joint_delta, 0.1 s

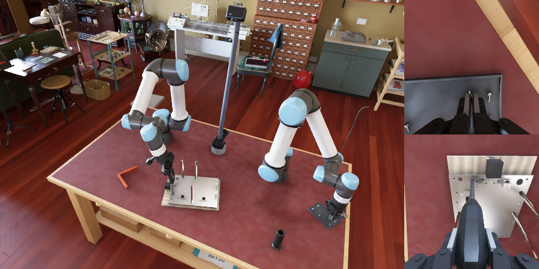R joints 15 9 103 110 70 -95, 507 -78 210, -11 32 -94, -94 -34 0, 32. L joints -79 6 138 143 90 -117, 261 765 28, 0 0 -100, 62 79 0, 2. Camera 1371 488 1252, -72 -33 -61, -42 91 2

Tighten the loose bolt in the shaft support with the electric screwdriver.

R500502506508500501490 L500502500502500500498
